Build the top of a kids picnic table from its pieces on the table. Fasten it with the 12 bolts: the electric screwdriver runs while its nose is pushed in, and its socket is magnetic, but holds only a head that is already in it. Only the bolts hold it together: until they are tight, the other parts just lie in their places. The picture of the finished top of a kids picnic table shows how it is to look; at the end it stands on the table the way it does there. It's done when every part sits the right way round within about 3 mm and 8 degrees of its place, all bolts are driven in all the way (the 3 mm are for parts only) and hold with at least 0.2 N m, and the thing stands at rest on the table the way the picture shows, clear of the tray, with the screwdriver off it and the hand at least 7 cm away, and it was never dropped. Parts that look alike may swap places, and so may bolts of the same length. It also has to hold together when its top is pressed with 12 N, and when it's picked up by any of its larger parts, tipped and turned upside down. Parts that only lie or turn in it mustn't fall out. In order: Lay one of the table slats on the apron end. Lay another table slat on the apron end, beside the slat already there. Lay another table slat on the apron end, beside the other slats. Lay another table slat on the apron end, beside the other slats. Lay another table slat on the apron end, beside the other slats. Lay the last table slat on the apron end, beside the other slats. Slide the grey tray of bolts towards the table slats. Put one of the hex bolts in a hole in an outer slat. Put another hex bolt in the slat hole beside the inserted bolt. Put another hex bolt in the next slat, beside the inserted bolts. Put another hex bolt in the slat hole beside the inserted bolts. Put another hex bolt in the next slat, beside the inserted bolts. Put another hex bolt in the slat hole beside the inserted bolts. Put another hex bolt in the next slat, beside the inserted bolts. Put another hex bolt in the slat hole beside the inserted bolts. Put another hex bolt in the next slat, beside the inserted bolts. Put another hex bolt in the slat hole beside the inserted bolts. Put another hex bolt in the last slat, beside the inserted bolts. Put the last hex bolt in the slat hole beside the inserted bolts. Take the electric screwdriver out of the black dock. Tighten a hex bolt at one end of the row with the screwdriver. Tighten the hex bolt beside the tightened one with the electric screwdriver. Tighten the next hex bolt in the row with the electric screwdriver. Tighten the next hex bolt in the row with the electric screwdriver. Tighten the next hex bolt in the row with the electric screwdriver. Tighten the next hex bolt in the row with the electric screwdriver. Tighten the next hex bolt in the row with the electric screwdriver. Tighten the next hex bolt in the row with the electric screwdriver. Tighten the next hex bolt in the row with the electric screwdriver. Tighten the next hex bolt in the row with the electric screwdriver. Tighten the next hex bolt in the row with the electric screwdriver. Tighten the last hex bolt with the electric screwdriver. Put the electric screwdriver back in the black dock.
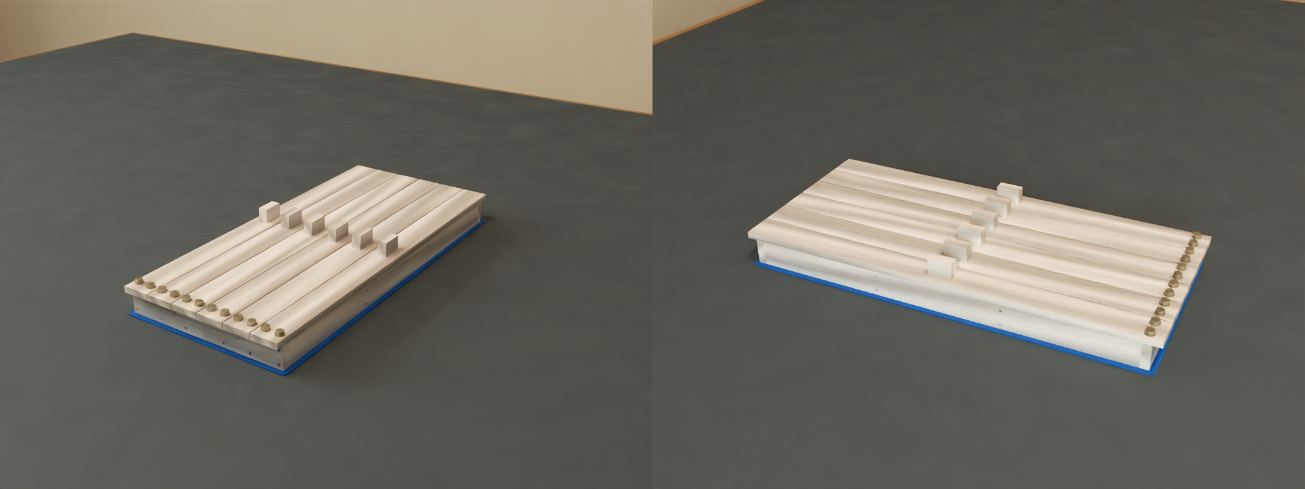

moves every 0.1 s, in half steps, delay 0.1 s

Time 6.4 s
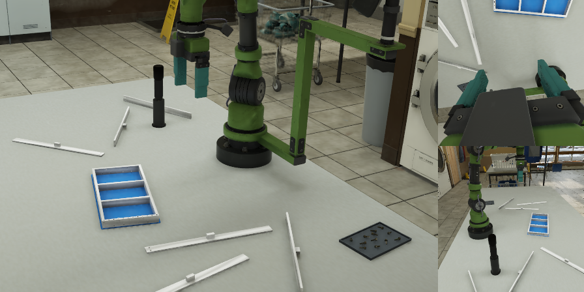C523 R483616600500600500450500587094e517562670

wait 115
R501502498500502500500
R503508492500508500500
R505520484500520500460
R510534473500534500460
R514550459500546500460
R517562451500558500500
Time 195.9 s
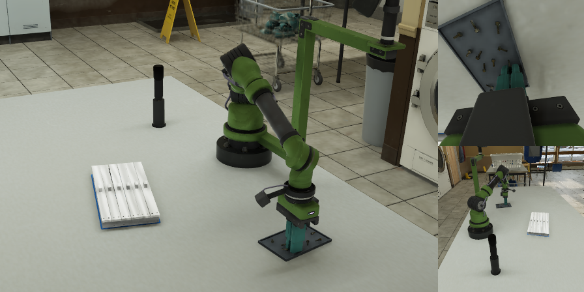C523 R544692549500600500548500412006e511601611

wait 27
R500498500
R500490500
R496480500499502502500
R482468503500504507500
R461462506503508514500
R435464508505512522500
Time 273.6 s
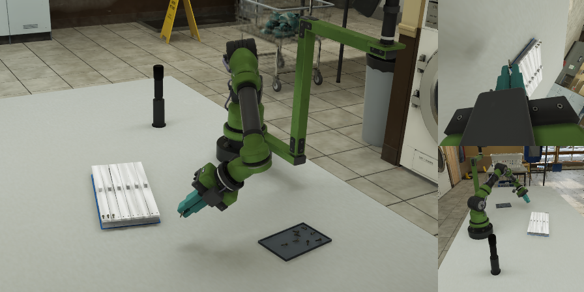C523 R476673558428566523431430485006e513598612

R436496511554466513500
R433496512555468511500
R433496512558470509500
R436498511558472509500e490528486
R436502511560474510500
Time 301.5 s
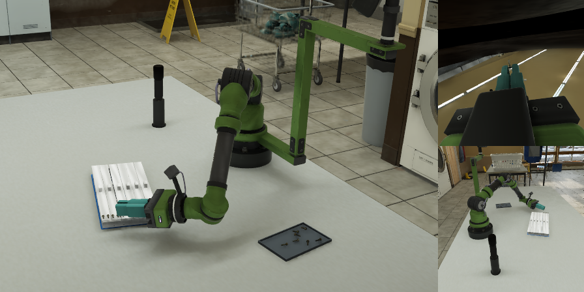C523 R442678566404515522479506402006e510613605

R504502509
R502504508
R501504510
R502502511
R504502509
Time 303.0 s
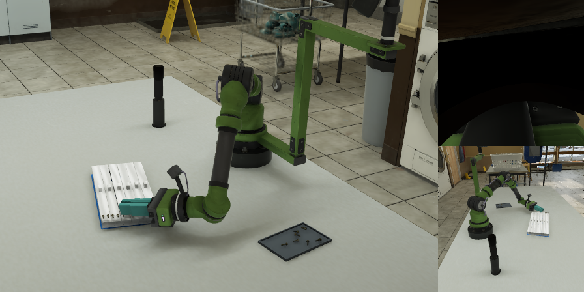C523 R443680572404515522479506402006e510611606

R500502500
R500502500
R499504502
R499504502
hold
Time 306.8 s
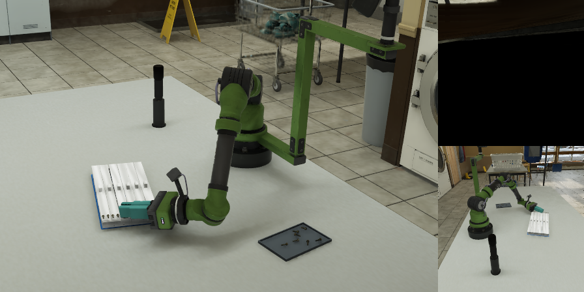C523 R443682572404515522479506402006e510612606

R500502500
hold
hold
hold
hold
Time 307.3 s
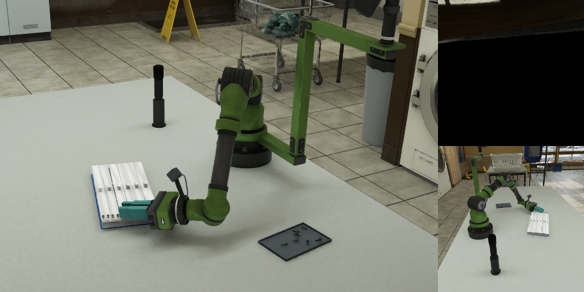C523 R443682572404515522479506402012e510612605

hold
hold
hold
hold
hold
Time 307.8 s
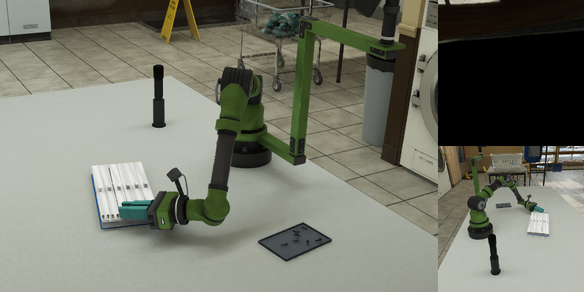C523 R443682572404515522479506402012e510612605

hold
hold
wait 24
R500498500
R506494499
R514486497
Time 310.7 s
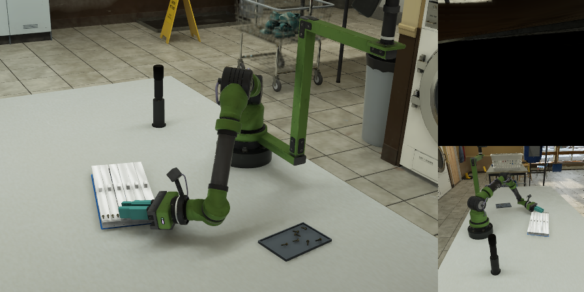C523 R443682572404515522479506402012e511612606

R521474497496502500500
R527462498487504499503
R535454497474506495500
R544452498461508494500e502444530
R552454500448512493497
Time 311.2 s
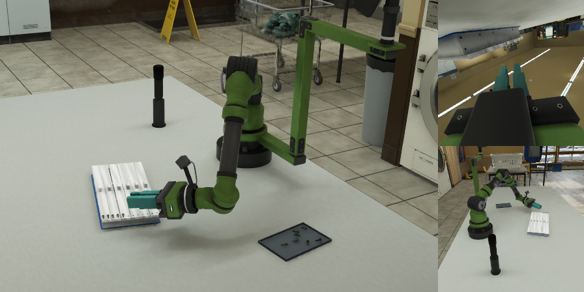C523 R450674571404519523476496403013e513605609

R554458501440516490500
R557462501437520491500
R558464499437524491500
R558466499438528489500
R557470501441530488500
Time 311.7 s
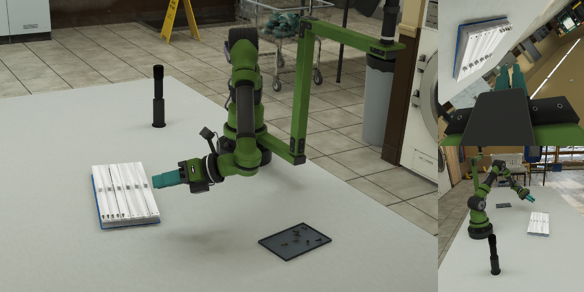C523 R465662571411540521460448425009e514589618

R557478501441532488500
R559488500443536489500
R559496500445538489500
R559500500446540487500
R558500502446542487500e492488516
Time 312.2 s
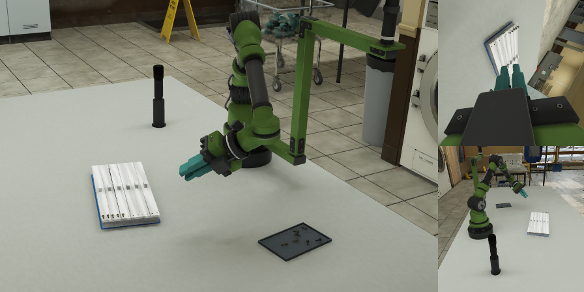C523 R482657571423561519436426479009e515582625

R559502500449544487500
R559502500452546486500
R559502500454548487500
R559504500456552486500
R560504498459554486500
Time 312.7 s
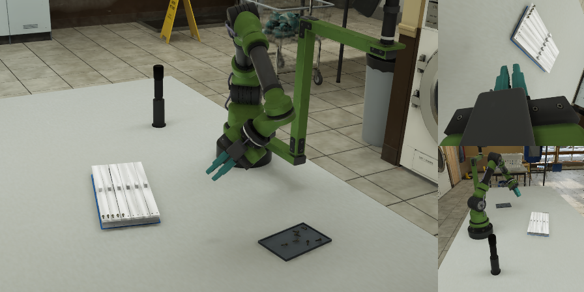C523 R498658571440578516433439542009e514579630

R560504498460554484500
R561506501463556483500
R561506501466558483500
R560506498469558482500
R560510498471560482500
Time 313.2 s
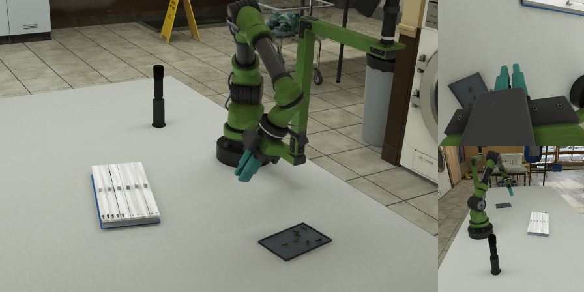C523 R517659571462592511467476591009e515576633

R562518499476562482500
R562526499479562482500
R562534499480562480500e494504494
R562540499483562478500
R560542498486564477500
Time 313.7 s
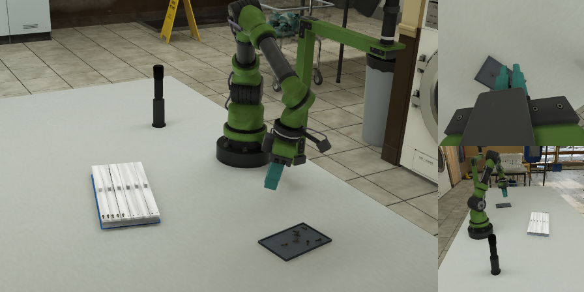C523 R534666571485599506522497597009e514577632

R560544498490564479500
R558542499491560480500
R547540501495550482500
R533536500498538485500
R520526499499522490500
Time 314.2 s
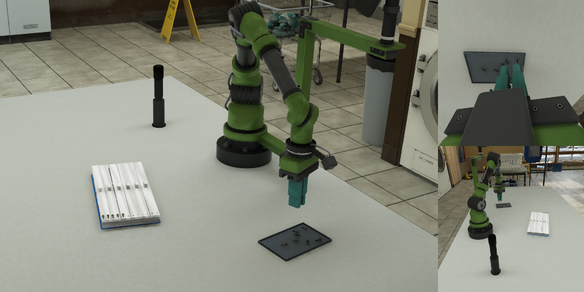C523 R549678571505600502569495572009e515579628

R510516499499510497500
R502508501
R500502500
R500500500
hold
hold
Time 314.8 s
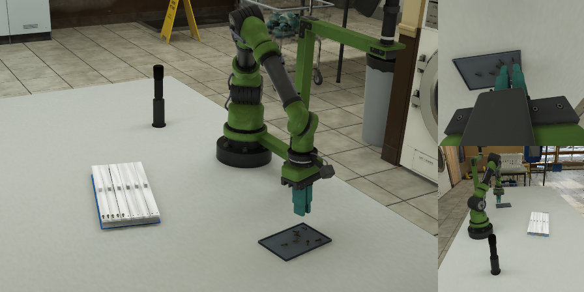C523 R551681571508600501574494567009e516580627

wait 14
R501502498
R504508498
R508518495
R515530491
R519538489498500499500
R515536491
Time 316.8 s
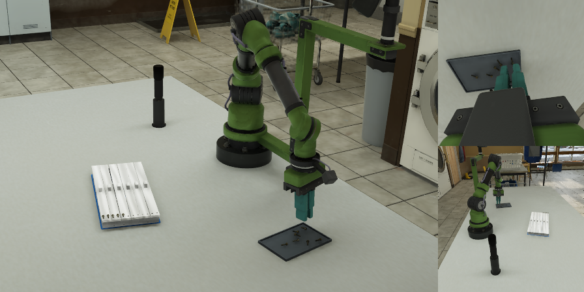C523 R554686570508600501574494567009e518584623

R510530495
R507520497
R501510498
R498504499
hold
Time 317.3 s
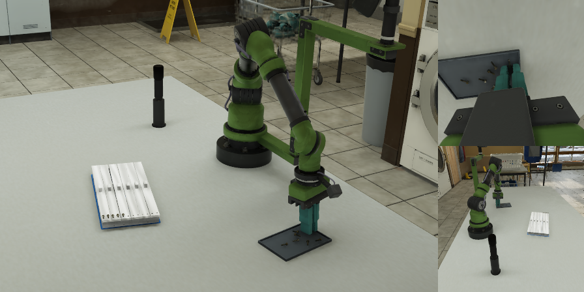C523 R556692569508600500574494567010e519586621

R500502500500500500490
hold
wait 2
R498502499
hold
hold
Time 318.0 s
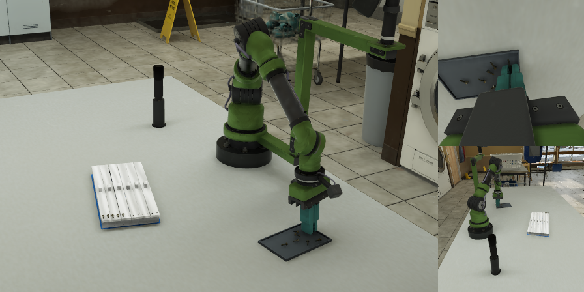C523 R556692569509600500574493567006e519587621

hold
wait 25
R500500500
R500494500
R497484501
R490472501501492503500e489492510
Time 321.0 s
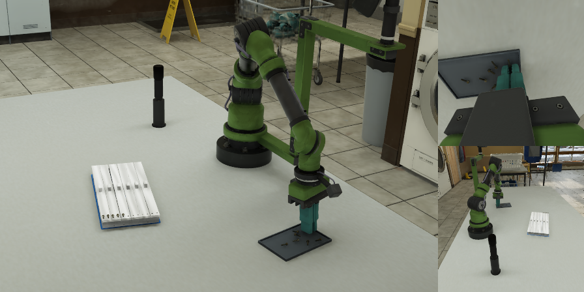C523 R555690569508600500574494567006e519586621

R479466499503482507500
R465468499504468512500
R452472500505454515500
R443478499507444519500
R435484498512440522500
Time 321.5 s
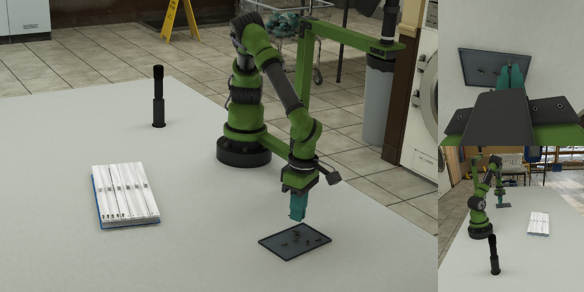C523 R546683568498600504552498586006e516584624

R432488499515438521500
R431488501519438519500
R432488502521440518500
R433488500523440517500
R432490499525440516500
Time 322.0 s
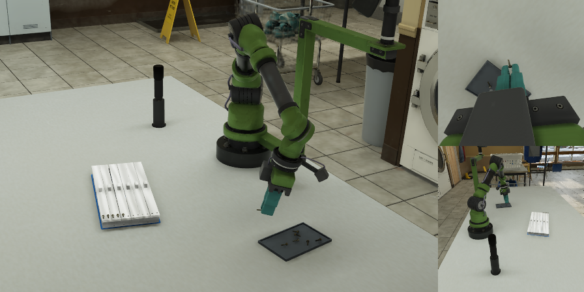C523 R526679568473595513491484598006e515585623

R432490499530440517500
R435490498532442516500
R433490497534444514500
R433490497537446512500
R435490498540446511500
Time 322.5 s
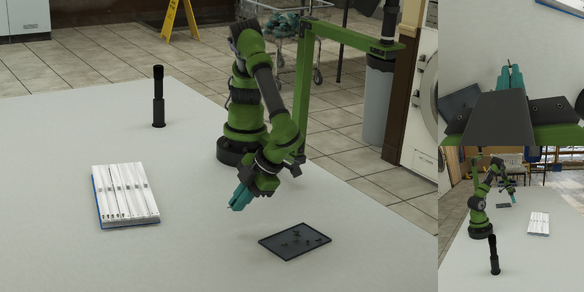C523 R507676568451585520447453571006e515587620

R435490498541448510500
R433492500544450509500e494516487
R435494498546452510500
R435496498548454510500
R435496498551456509500
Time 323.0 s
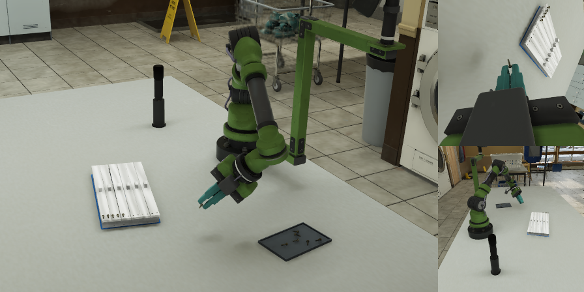C523 R488674567433569526432428514006e515592616

R435494498552458507500
R435496498555460507500
R435496498558462506500
R436496497558466506500
R436498500558468506500
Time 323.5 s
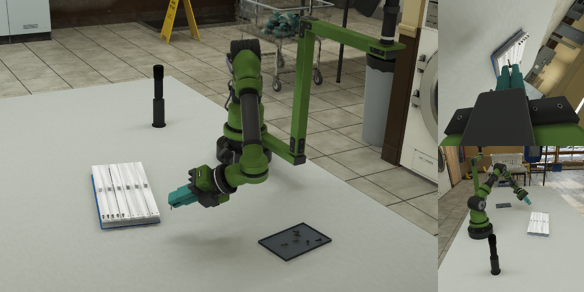C523 R470672566418549530442434452006e515598612

R436498500561472506500
R436498497562474504500
R437500498562478504500
R439500499562480504500
R445504500557484503500
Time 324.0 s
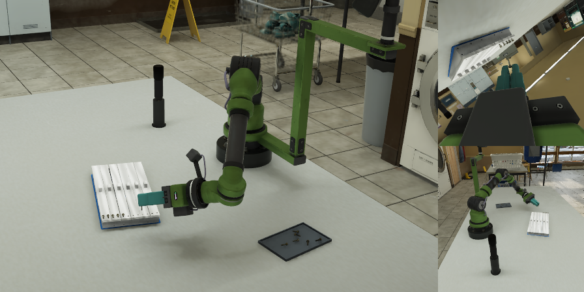C523 R452672566409526533461473412006e515608607

R454510501550488503500e490536486
R469518504537492502500
R481522507523496501500
R493520507
R500514504502498501500
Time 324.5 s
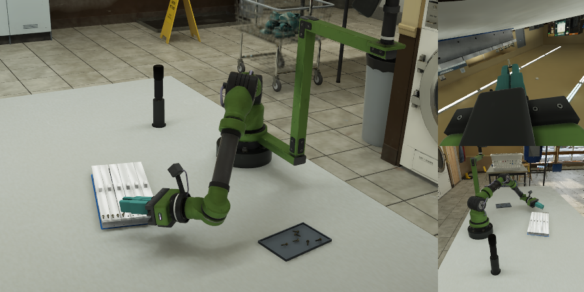C523 R444676567407515533467501406006e513615604

R501508503
hold
hold
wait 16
R501502503
R503502507
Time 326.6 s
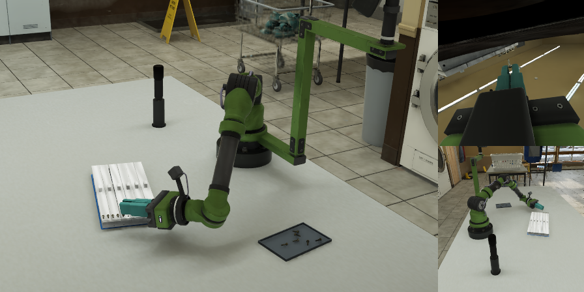C523 R445678568406514532468500405006e513616604

R505502508
R505504508
R504504509
R504502509
R504502509
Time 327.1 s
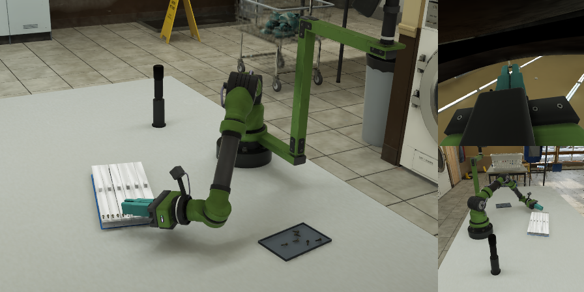C523 R445679570406514532468500405006e514615604

R504502509
R504504509
R504504509
R503504507
hold
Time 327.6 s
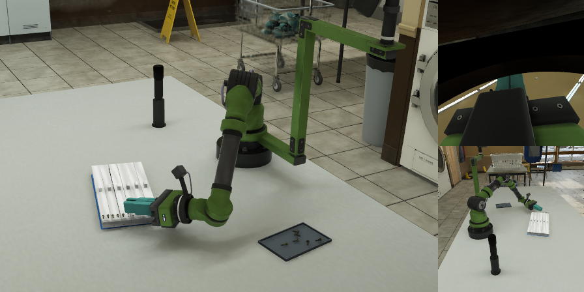C523 R446679572406514532468500405006e514614605

R502504501
R500504500
hold
R499502502
R499502502
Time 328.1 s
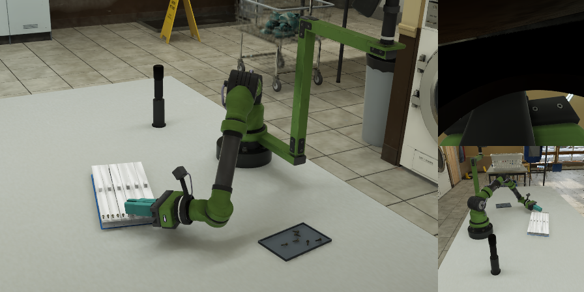C523 R447680573406514532468500405006e514614604

R500504500
hold
R500502500
R500502500
R500504500
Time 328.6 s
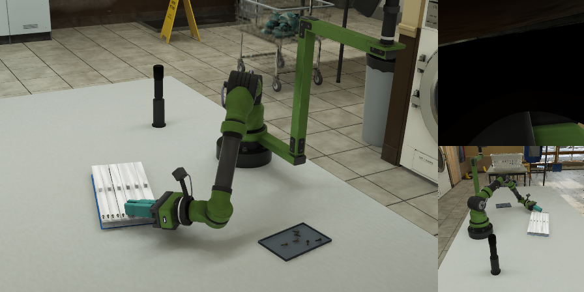C523 R446681573406514532468500405006e514615604

hold
R500500500
hold
hold
hold
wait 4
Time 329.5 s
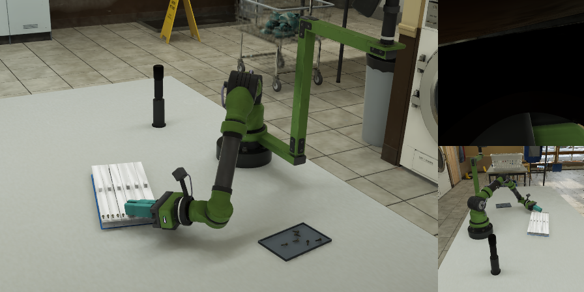C523 R447681573406514532468500405006e514615604

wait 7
R500498500
R500496500
R500496500
R501498498
hold
hold
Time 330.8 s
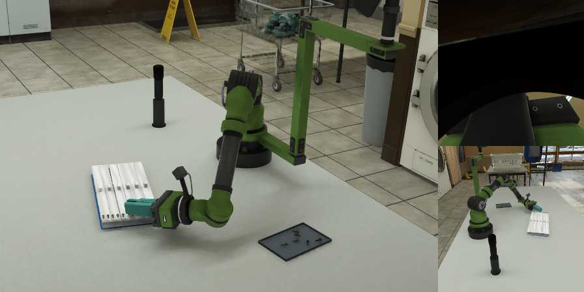C523 R447680572406514532468500405006e514614604

R500502500
hold
R500502500
R500502500
R500502500
R500502500
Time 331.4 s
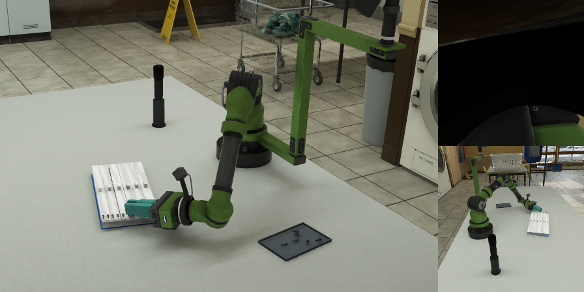C523 R447681573406514532468500405006e514615604

R499504502
hold
R500500500
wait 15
R500498500
R500496500
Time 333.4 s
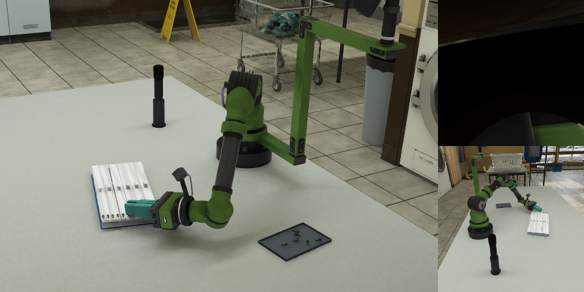C523 R447681573406514532468500405006e514615604

R500496500
R499498502
hold
R499502502
R500504500
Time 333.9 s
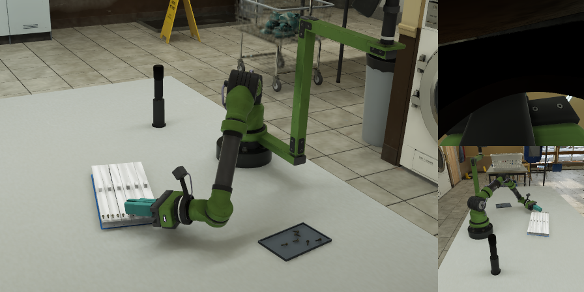C523 R446680573406514532468500405006e514614604

hold
R500502500
R500502500
R500502500
R498504499
R498506499
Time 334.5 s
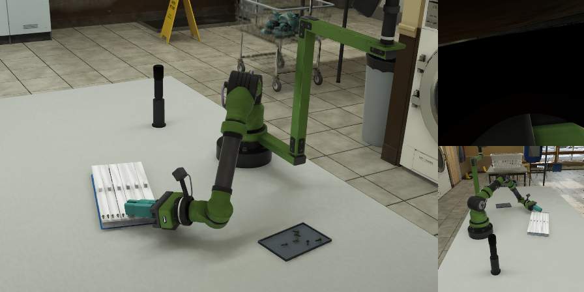C523 R446681573406514532468500405006e514615604

R500500500
hold
hold
hold
hold
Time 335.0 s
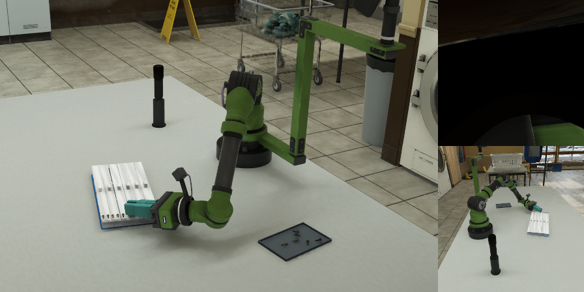C523 R446681573406514532468500405006e514615604

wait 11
R500498500
R500496500
R500496500
R502498501
hold
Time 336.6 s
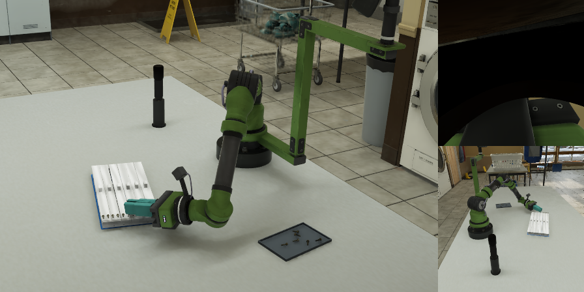C523 R446680573406515532468500405006e514614604

hold
R500502500
R500504500
hold
R500502500
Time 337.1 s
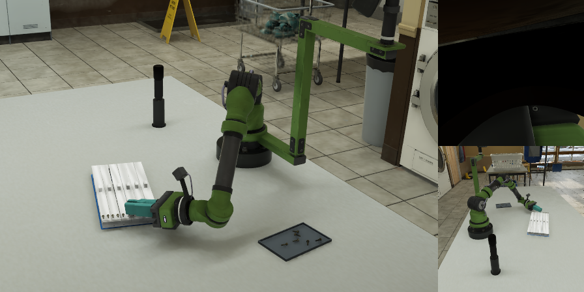C523 R447681573406514532468500405006e514614604

R500502500
R500504500
hold
R500500500
hold
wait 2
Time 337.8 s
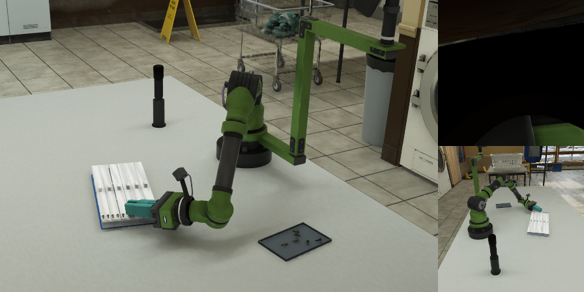C523 R447681573406514532468500405006e514615604

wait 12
R500498500
R500496500
R498496499
R496498500
hold
R500502500
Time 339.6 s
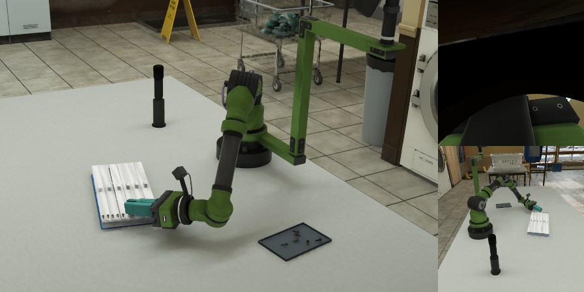C523 R446680573406514532468500405006e514614604

R500504500
hold
R500502500
R500502500
R500502500
R500504500
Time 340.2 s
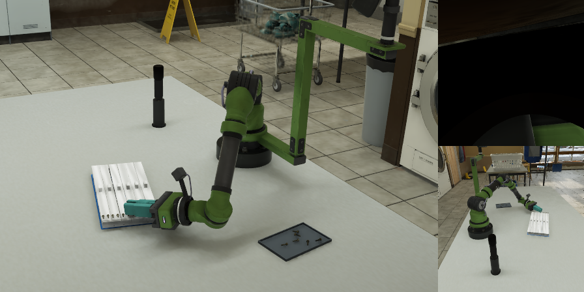C523 R446681573406514532468500405006e514615604

hold
R500500500
hold
hold
hold
hold
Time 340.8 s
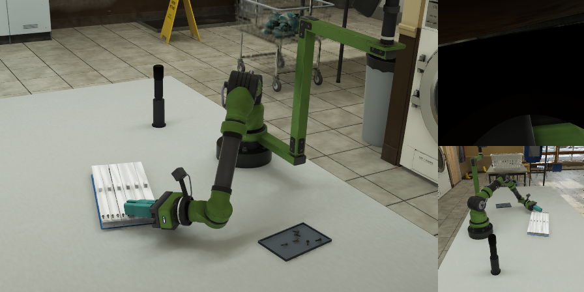C523 R446681573406514532468500405006e514615604

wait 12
R500498500
hold
R504498498
Re492498502
R503500499
R500502500
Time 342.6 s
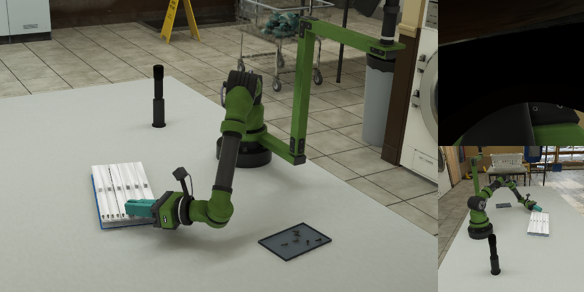C523 R447681573406515532468500405006e513614604

hold
R500502500
R500502500
R500504500
hold
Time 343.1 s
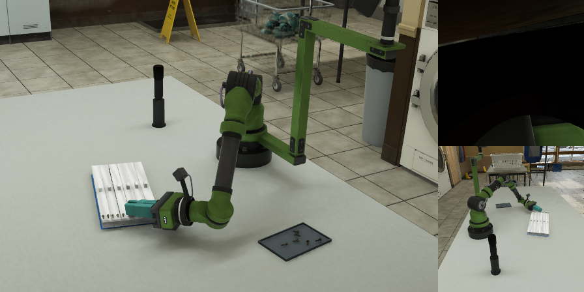C523 R447681572406514532467500405006e513615604

R500500500
hold
hold
hold
hold
